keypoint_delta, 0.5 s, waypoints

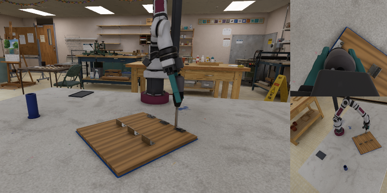R 124 160 602, 30 95 -12, -37 0 -93, 38. Camera 295, 0 26 97, 100 -2 0

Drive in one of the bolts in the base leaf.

R500503500496501491504501509
